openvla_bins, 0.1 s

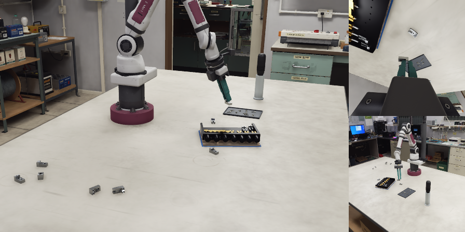R 200 -71 1522, 35 79 50, -47 -31 83, 6. Camera 532, 1 -94 -33

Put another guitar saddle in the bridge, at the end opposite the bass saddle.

119 135 115 127 141 134 0
